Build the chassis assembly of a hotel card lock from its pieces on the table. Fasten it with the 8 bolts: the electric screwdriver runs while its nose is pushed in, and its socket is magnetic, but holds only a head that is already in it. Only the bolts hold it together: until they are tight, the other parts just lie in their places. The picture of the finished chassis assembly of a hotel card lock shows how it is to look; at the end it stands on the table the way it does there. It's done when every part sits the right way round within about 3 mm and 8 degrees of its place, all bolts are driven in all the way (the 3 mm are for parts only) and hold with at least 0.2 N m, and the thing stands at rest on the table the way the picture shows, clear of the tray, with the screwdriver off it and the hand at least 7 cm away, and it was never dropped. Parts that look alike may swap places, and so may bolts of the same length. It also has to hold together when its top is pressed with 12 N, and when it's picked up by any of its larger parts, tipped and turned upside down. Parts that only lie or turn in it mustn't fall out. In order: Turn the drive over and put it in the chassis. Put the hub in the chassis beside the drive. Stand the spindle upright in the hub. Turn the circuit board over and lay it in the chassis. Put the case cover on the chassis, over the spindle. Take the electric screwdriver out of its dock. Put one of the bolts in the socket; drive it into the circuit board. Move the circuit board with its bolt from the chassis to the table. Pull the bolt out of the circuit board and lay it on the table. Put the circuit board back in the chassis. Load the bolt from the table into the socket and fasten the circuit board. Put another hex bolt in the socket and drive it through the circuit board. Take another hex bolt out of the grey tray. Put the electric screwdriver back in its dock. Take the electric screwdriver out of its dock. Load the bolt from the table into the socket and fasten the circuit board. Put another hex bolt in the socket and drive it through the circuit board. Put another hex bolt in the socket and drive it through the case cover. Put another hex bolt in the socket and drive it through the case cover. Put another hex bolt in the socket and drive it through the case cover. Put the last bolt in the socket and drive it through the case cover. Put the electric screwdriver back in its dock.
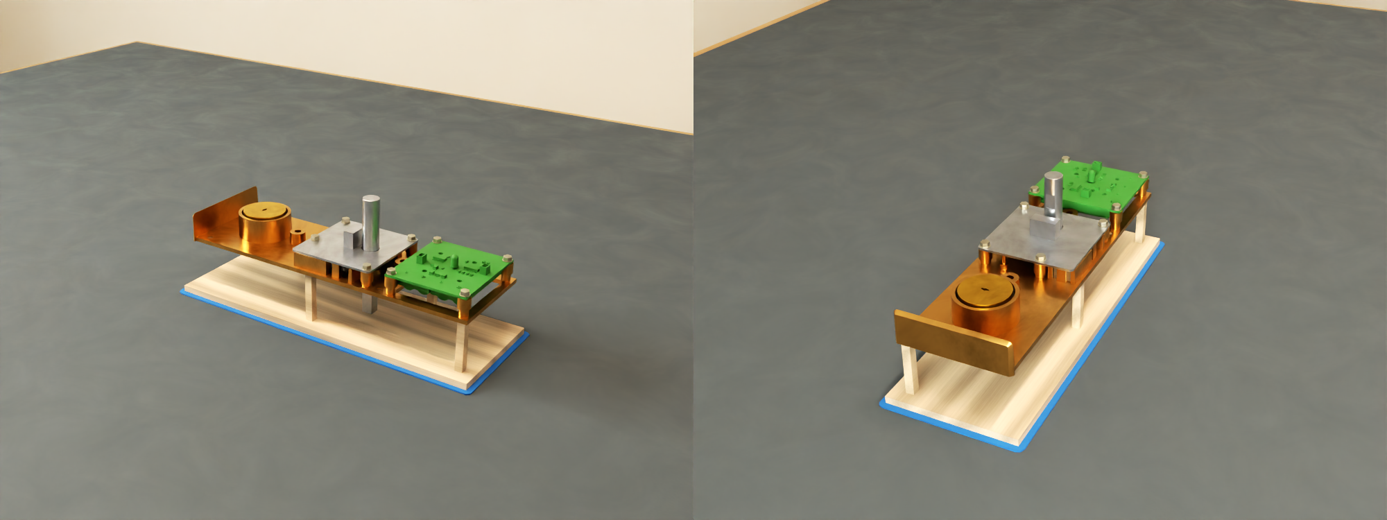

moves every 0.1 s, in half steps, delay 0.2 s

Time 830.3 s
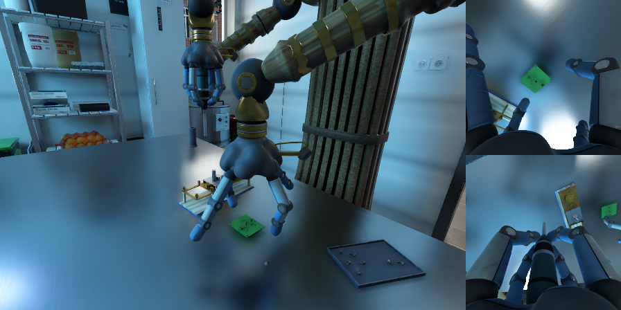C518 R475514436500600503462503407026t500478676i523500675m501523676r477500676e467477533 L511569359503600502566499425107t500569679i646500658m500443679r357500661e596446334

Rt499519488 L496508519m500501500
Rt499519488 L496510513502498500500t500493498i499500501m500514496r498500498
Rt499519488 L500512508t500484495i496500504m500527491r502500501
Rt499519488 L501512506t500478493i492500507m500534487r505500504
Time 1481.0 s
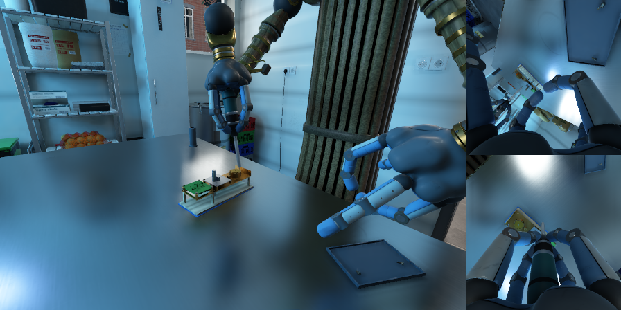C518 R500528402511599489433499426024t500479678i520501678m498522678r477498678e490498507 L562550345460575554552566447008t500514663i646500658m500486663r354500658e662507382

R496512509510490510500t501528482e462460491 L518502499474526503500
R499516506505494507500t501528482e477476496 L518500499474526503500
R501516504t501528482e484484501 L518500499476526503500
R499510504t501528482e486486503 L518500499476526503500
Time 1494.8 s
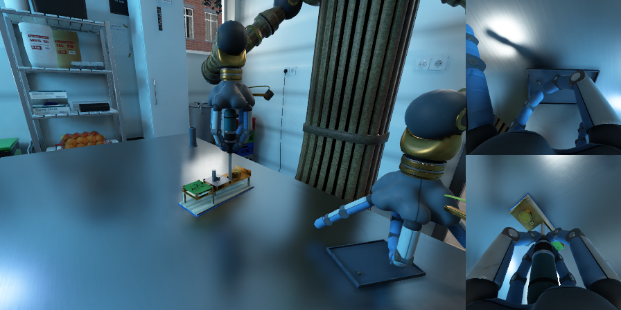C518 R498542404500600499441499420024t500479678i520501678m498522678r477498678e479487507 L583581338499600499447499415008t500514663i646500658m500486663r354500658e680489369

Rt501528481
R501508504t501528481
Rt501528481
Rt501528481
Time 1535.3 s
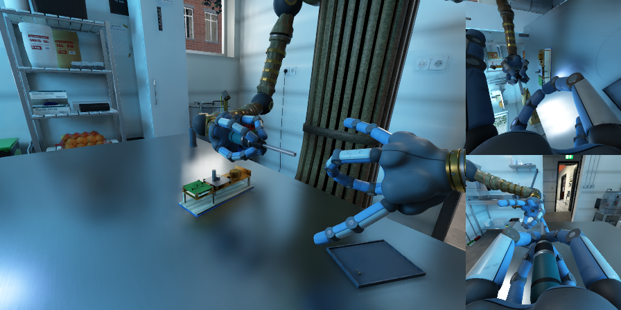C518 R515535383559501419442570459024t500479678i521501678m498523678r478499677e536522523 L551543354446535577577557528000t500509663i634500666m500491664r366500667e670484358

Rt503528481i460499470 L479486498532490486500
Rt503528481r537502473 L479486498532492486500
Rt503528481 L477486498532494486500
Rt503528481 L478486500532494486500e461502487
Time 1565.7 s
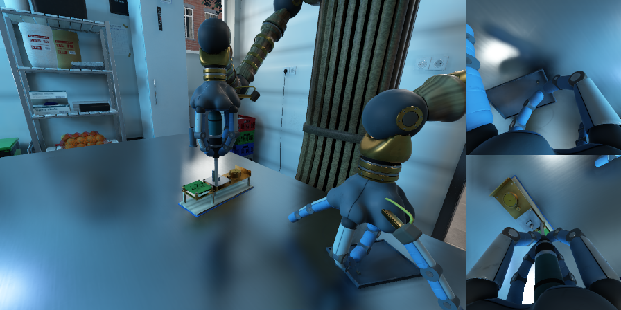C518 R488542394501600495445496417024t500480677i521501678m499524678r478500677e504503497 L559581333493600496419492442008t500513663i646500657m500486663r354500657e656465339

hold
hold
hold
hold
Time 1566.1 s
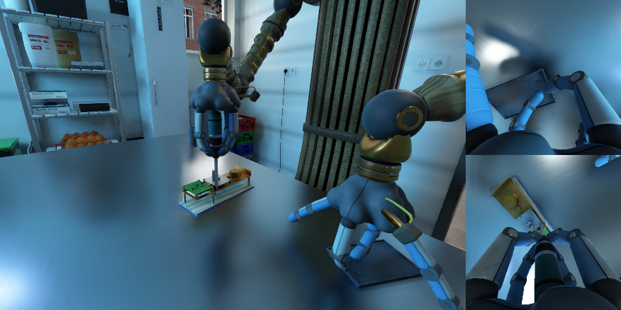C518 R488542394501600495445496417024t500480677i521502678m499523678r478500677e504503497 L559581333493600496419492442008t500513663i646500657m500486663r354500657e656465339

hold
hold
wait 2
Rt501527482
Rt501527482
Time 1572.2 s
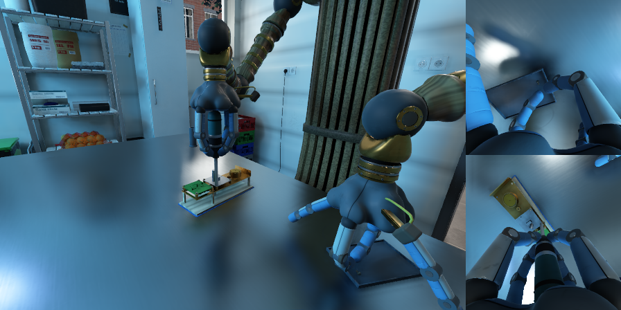C518 R488542394501600495445496417024t500480677i521502678m498524678r478500677e504503497 L559581333493600496419492442008t500513663i646500657m500486663r354500657e657465340

Rt501527482 L500496502502474502500
Rt501527482 L500496502502468502500
Rt501527482 L500496502502464502500
Rt501527482 L501498504502464502500
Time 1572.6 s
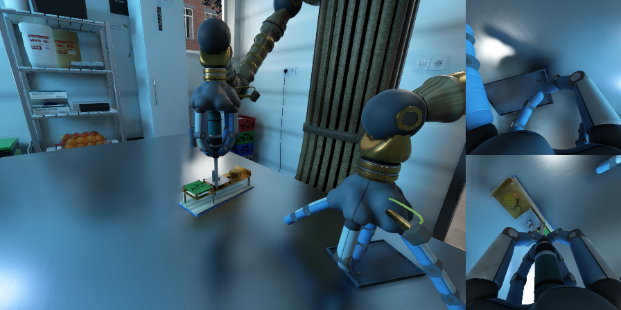C518 R488542394501600495445496417024t500480677i521502678m498524678r478500677e504503497 L559580333493600496430493429008t500513663i646500657m500486663r354500657e658469342

Rt501527482 L500496502500464500500
Rt501527482 L500496502502464500500
Rt501527482 L500496502502466502500
Rt501527482 L500498502502466502500
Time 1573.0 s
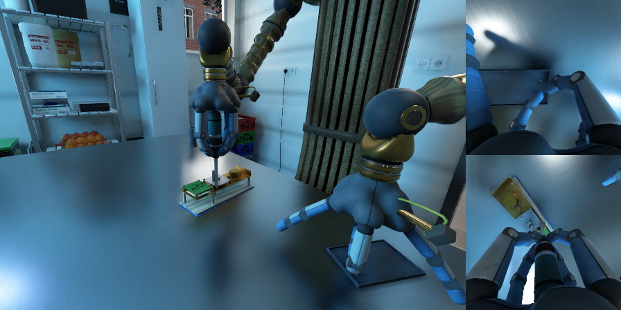C518 R488542394501600495445496417024t500480677i521502678m498524678r478500677e504503497 L559580333494600496453494412008t500513663i646500657m500486663r354500657e660473345

Rt501527482 L501498504502464502500
Rt501527482 L502498502500464500500
Rt501527482 L500496502500464500500
Rt502527482 L500496502502464502500
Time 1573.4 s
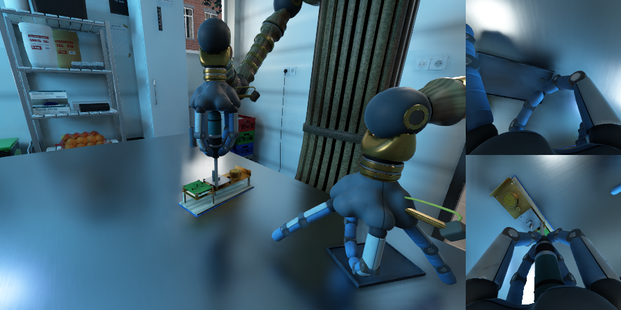C518 R488542394501600495445496417024t500480677i521502678m498524678r478500677e504503497 L559580333494600497479495402008t500513663i646500657m500486663r354500657e661478349

Rt502527482 L501498504502464502500
Rt502527482 L500498502502466502500
Rt502527482r538500472 L501496504502466500500
Rt502527482 L502496502502464500500
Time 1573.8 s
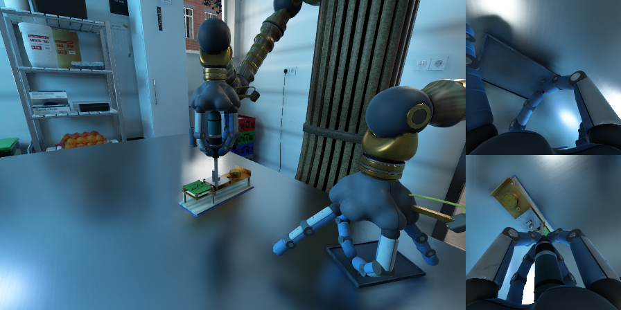C518 R488542394501600495445496417024t500480677i521502678m498524678r478500677e504503497 L559579333494600497507497400008t500513663i646500657m500486663r354500657e662483354

Rt502527482 L500498502502464502500
Rt502527482 L500498502502464502500
Rt502527482 L501496504502464500500
Rt502527482 L500496502500466500500
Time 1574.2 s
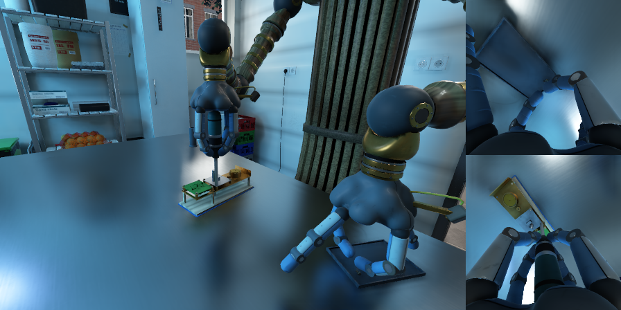C518 R488542394501600495445496417024t500480677i521502678m498524678r478500677e504503497 L559579333494600497534499406008t500513663i646500657m500486663r354500657e663488358

Rt502527482 L501498504502466500500
Rt502527482 L502496502502464500500
Rt502527482 L500496502502464502500
Rt502527482 L501498504502464502500
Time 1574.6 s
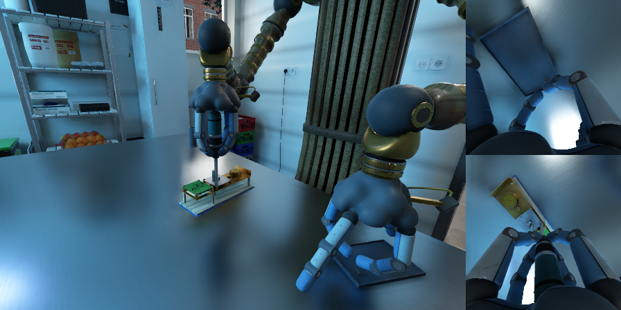C518 R488542394501600495445496417024t500480677i521502678m498524678r478500677e504503497 L560579333495600497558501419008t500513663i646500657m500486663r354500657e663493363

Rt502527482 L500498502502464500500
Rt502527482 L500496502500466500500
Rt502527482 L501496504502466500500
Rt502527482 L500496502502464500500
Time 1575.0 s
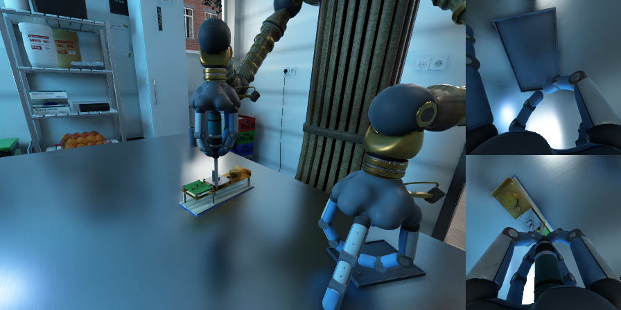C518 R488542394501600495445496417024t500480677i521502678m498524678r478500677e504503497 L560578333495600498579503438008t500513663i646500657m500486663r354500657e662497368

Rt502527482 L501498504502464500500
Rt502527482 L500498502500464502500
Rt502527482 L502498502502464502500
Rt502527482 L503496504502464500500
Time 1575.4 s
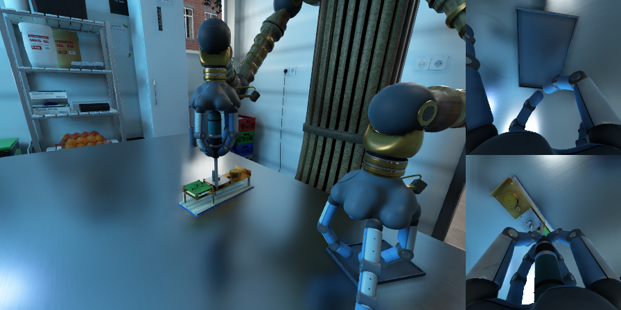C518 R488542394501600495445496417024t500480677i521502678m498524678r478500677e504503497 L560578333495600498593504462008t500513663i646500657m500486663r354500657e660502374

Rt502527482 L500496502502464500500
Rt502527482r538501472 L500498502502466500500
Rt502527482 L500498502502466500500
Rt502527482 L501498504502464500500
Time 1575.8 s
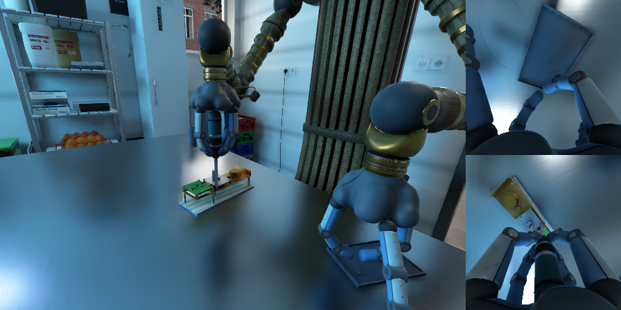C518 R488542394501600495445496417024t500480677i521502678m498524678r478500677e504503497 L560578333495600499599505490008t500513663i646500657m500486663r354500657e658506379

Rt502527482 L500498502502464500500
Rt502527482 L500496502502464502500
Rt502527482 L501496504502464500500
Rt502527482 L500496502500466500500
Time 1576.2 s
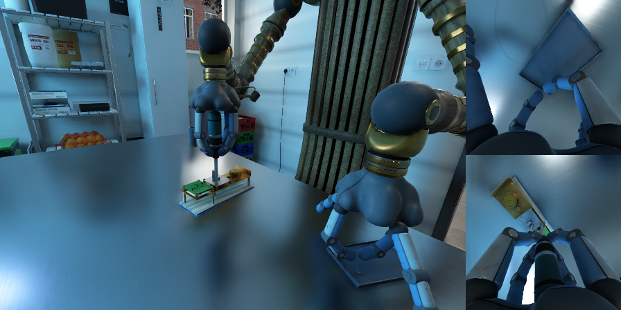C518 R488542394501600495445496417024t500480677i521502678m498524678r478500677e504503496 L560578333495600499598505518008t500513663i646500657m500486663r354500657e655510385

Rt502527482 L499498504502466500500
Rt502527482 L502498502502464500500
Rt502527482 L501498504502464500500
Rt502527482 L500496502502464500500
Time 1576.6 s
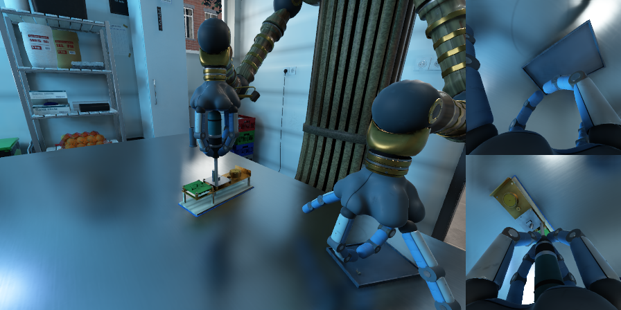C518 R488542394501600495445496417024t500480677i521502678m498524678r478500677e503503496 L560577333495600500590505544008t500513663i646500657m500486663r354500657e651514391

Rt502527482 L500496502502464500500
Rt502527482 L502496502502464500500
Rt502527482 L503496504502466500500
Rt502527482 L501498504502466500500
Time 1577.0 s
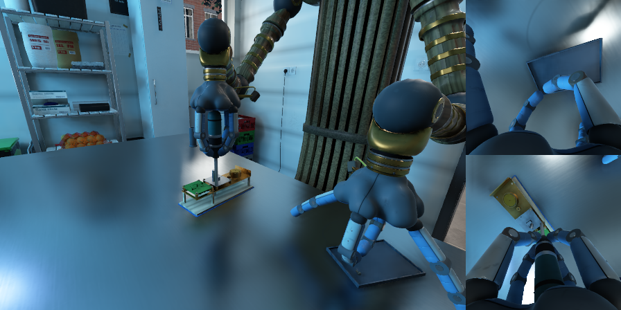C518 R488542394501600495445496417024t500480677i521502678m498524678r478500677e504503496 L560577333494600501574504567008t500513663i646500657m500486663r354500657e647517396

Rt502527482 L500498502500464500500e484508511
Rt502527482m500461472 L499498504502464500500
Rt502527482 L500496502502464500500
Rt502527482 L501496504502464500500
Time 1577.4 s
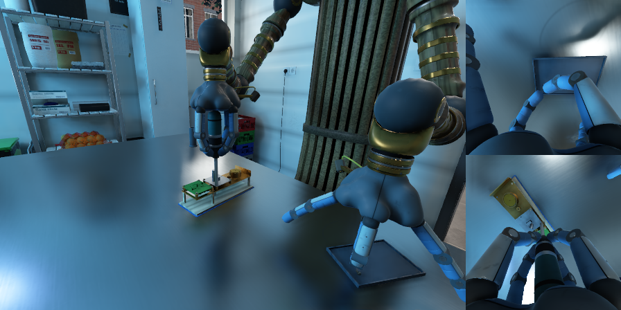C518 R488542394501600495445496417024t500480677i521502678m498524678r478500677e503504496 L560577333494600501553503585008t500513663i646500657m500486663r354500657e644519400

Rt502527482 L502496502502464500500
Rt502527482 L502498502502466500500
Rt502527482 L500498502502466500500
Rt502527482 L501498504502464500500e491502506
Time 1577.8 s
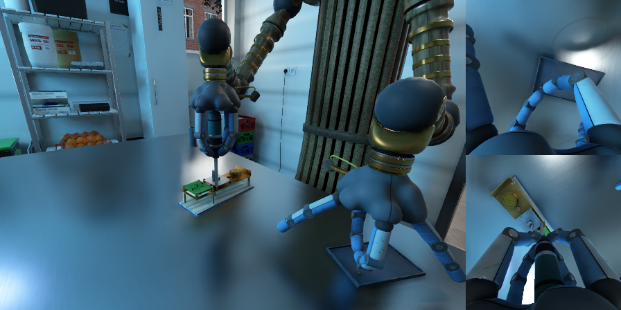C518 R488542394501600495445496417024t500480677i521502678m499524678r478500677e503504496 L560576333494600501527500596008t500513663i646500657m500486663r354500657e640521404

Rt502527482 L501496504502464500500
Rt502527482 L500496502502464500500
Rt502527482 L500496502502464500500
Rt502527482 L503498504502466500500
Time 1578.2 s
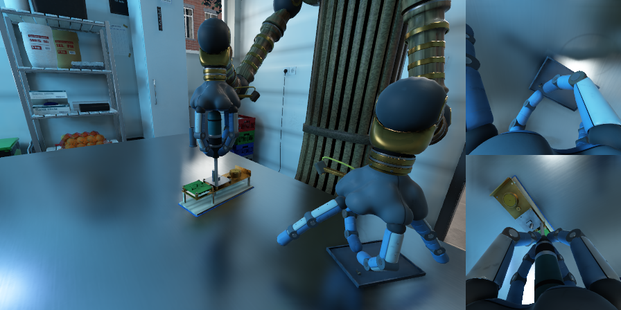C518 R488542394501600495445496417024t500480677i521502678m498524678r478500677e503503496 L560576333494600502499498600008t500513663i646500657m500486663r354500657e637521407

Rt502527482 L501496504500466500500
Rt502527482 L500496502500464500500
Rt502527482 L500496502502464500500
Rt502527482 L502498502502464500500e499498494
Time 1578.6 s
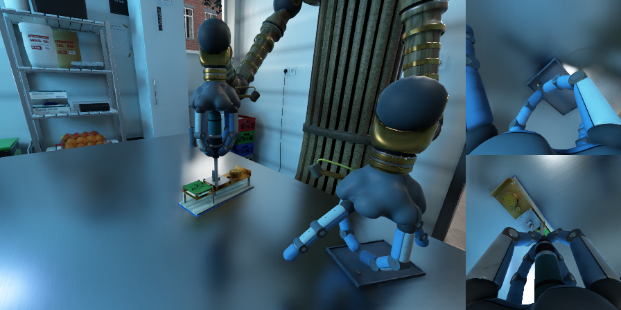C518 R488542394501600495445496417024t500480677i521502678m499524678r478500677e503503496 L561576333493600501472497596008t500513663i646500657m500486663r354500657e635522409

Rt502527482 L502498502502464500500
Rt502527482 L500496502502466502500
Rt502527482 L499496504502466502500
Rt502527482 L501496504502464500500
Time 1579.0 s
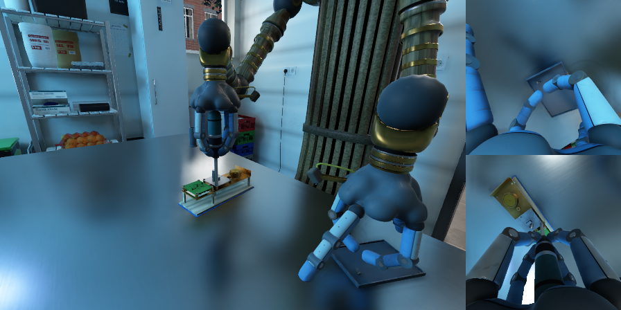C518 R488542394501600495445496417024t500480677i521502678m498524678r478500677e503503496 L561575332493600502446495584008t500513663i646500657m500486663r354500657e634522410

Rt502527482 L502498502502464500500
Rt502527482 L500498502502466500500
Rt502527482 L501496504502466500500
Rt502527482m499461472 L501496504502464500500
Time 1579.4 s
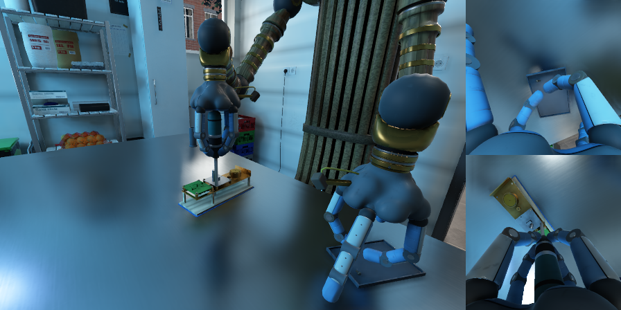C518 R488542394501600495445496417024t500480677i521502678m499524678r478500677e503503496 L561575332492600502425493566008t500513663i646500657m500486663r354500657e632523412

Rt502527482 L501496504504464499500
Rt502527482 L501496504504464499500
Rt502527482 L502500502502466500500
Rt502527482 L500506502502470500500
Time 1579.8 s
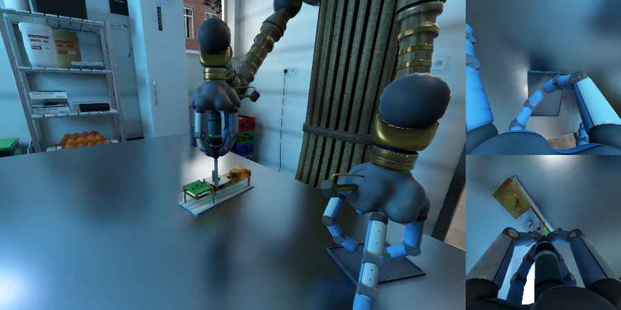C518 R488542394501600495445496417024t500480677i521502678m498524678r478500677e503503496 L562575333492600502410492543008t500513663i646500657m500486663r354500657e631523412

Rt502527482 L500508502500478500500
Rt502527482 L500504502500490500500
Rt502527482
Rt502527482
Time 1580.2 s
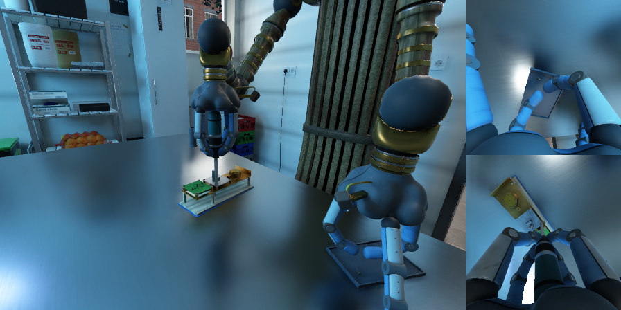C518 R488542394501600495445496417024t500480677i521502678m498524678r478500677e503503496 L562576333492600502403492524008t500513663i646500657m500486663r354500657e630523413

Rt502527482
Rt502527482
Rt502527482
Rt502527482
Rt502527482
Rt502527482 L500498502500498500500
Rt502527482 L500508502500494500500e505498495
Rt502527482 L501518504500490500500
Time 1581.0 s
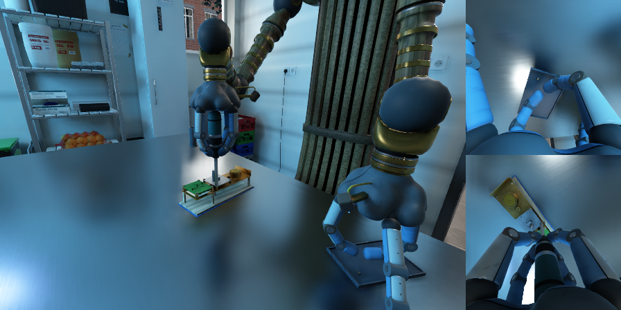C518 R488542394501600495445496417024t500480677i521502678m498524678r478500677e503503496 L562576333492600502403492524008t500513663i646500657m500486663r354500657e630523413

Rt502527482 L503520504
Rt502527482 L501516504
Rt502527482 L500508502
Rt502527482
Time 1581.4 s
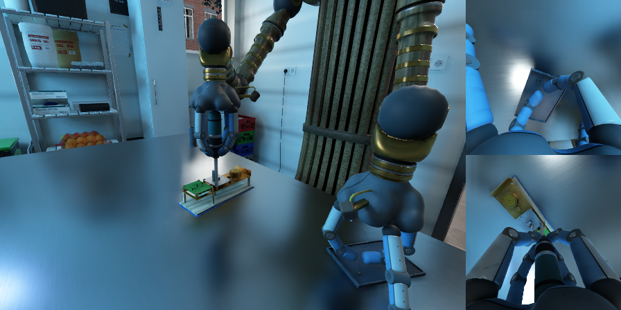C518 R488542394501600495445496417024t500480677i521502678m498524678r478500677e504503496 L562580333492600502402492519008t500513663i646500657m500486663r354500657e630523414

Rt502527482
Rt503527482
Rt503527482
Rt503527482
Rt503527482
Rt503527482
Rt503527482
Rt503527482
Rt503527482
Rt503527482
Rt503527482
Rt503527482
Rt503527482
Rt503527482
Rt503527482
Rt503527482
Rt503527482
Rt503527482
Rt503527482
Rt503527482
Rt503527482
Rt503527482
Rt503527482
Rt503527482
Rt503527482
Rt503527482
Rt503527482
Rt503527482
Rt503527482
Rt503527482
Rt503527482
Rt503527482
Rt503527482
Rt503527482
Rt503527482
Rt503527482
Rt503527482 L500498502
R501504506t503527482 L499500496499500504500
R501500506t503527482 L496502491499500506500
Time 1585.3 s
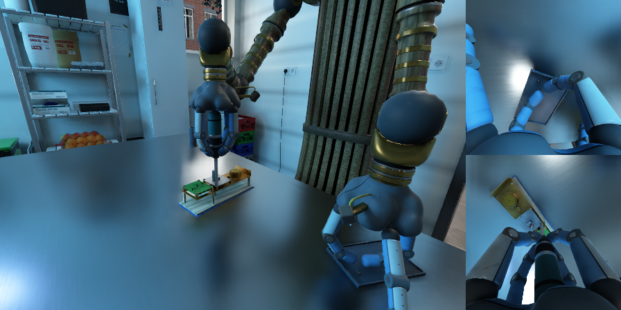C518 R488542394501600495445496417024t500480677i521502678m498524678r478500677e503503496 L562581333492600502402492519008t500513663i646500657m500486663r354500657e630523414

R501496506t503527482 L495504487500500508500
R501492504t503527482i461500470 L495504485500500508500
R501482504t503527482 L498506490499498506500
R501468504t503527482 L500508500
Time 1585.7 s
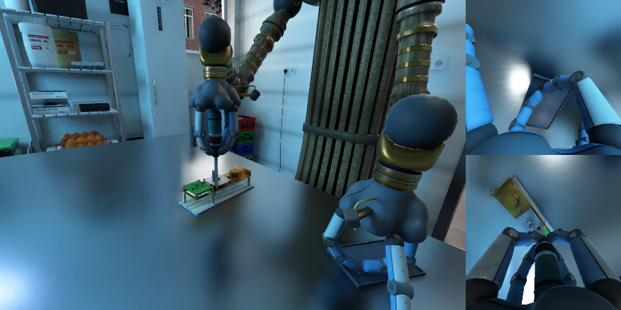C518 R488541394500600495445496417024t500480677i521503678m498524678r478500677e503503496 L561582329487599502403487519008t500513663i646500657m500486663r354500657e631523413

R501450506t503527482 L501506504
R501444504t503527482 L501504504
R500452502502500500500t503527482
R500466502t503527482e478482490
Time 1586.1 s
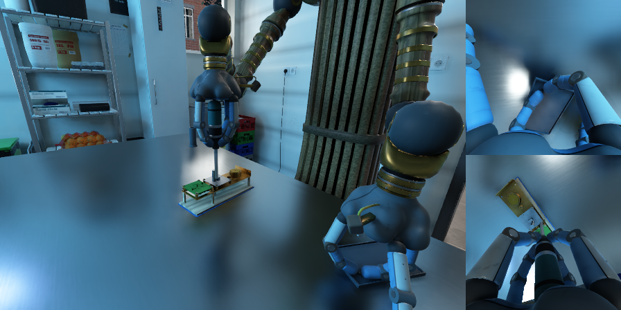C518 R488533394500600496445497417024t500480677i521503678m498524678r478500677e501501494 L560584329485599501403485518008t500513663i646500657m500486663r354500657e631523413

R499482504t503527482
Rt503527482
Rt503527482
Rt503527482
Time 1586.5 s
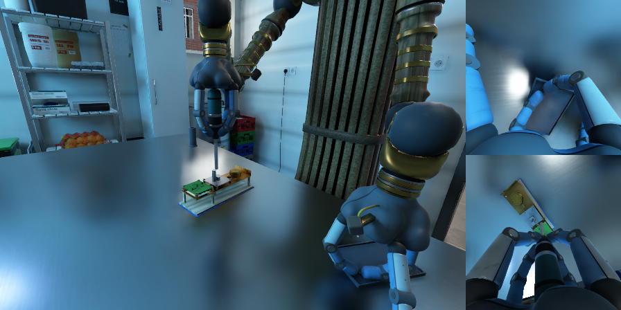C518 R488529395500600497445498417024t500480677i521503678m498524678r478500677e499499493 L560584329486599501403486518007t500513663i646500657m500486663r354500657e631523414

R502496502t503527482
Rt503527482
Rt503527482i461499470
Rt503527482
Rt503527482
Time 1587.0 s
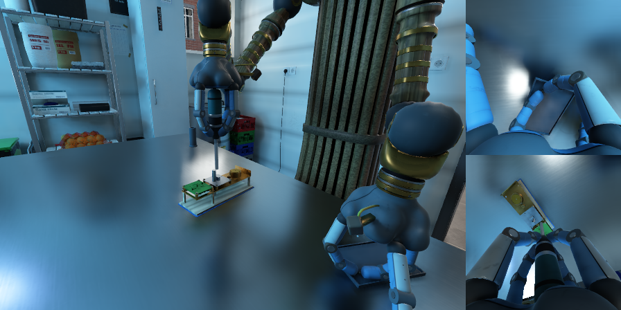C518 R488529394500600497445498417024t500480677i521502678m498524678r478500677e499499493 L560584329486599501403486518007t500513663i646500657m500486663r354500657e631523414

Rt503527482
Rt503527482
Rt503527482
Rt503527482
Rt503527482
Rt503527482m500461472
Rt503527482
Rt503527482
Rt503527482 Lm501500501
Rt503527482
Rt503527482
Rt503527482 Lm500499501
Rt503527482 Lt500496500m500504501
Rt503527482 Lt500495500m500505500
Rt503527482 Lt500495500m500505500
Rt503527482 Lt500500499m500501499
Rt503527482 Lt500500499i498500502m500501498r503500502
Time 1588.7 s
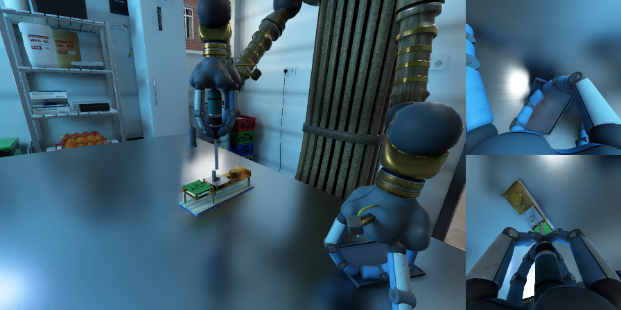C518 R488529394500600497445498417024t500480677i521502678m498524678r478500677e499499493 L560584329485599501403486518000t500510663i646500657m500490663r354500657e631523414

Rt503527482r537502472 Li497500503r504500504
Rt503527482 Li496500504r504500504
Rt503527482 Li496500503
Rt503527482 L502496502r501500500
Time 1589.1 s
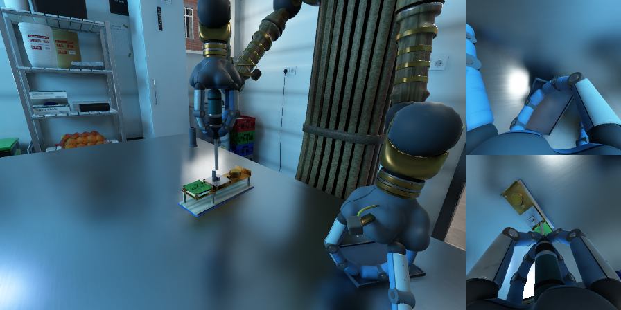C518 R488529394501600497445498417024t500480677i521502678m498524678r478500677e499499493 L560584329485599501403485518000t500510663i644500659m500490663r356500659e631523414

Rt503527482 L502490502m500501500
Rt503527482 L500488502r499500499
Rt503527482 Lr501500501
Rt503527482 L500496502i500500501
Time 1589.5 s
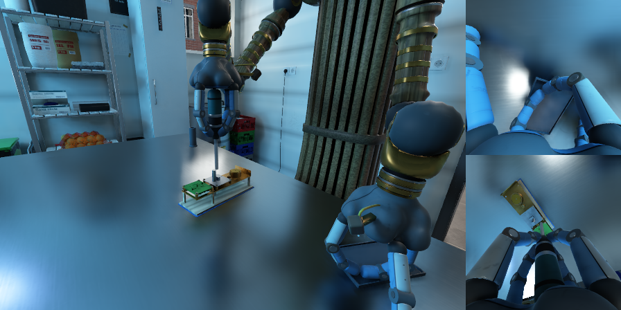C518 R488529394500600497445498417024t500480677i521502678m498524678r478500677e499499493 L561583329485599501403485518000t500510663i640500662m500490663r359500661e631523413

Rt503527482
Rt503527482
Rt503527482 Li501500499
Rt503527482
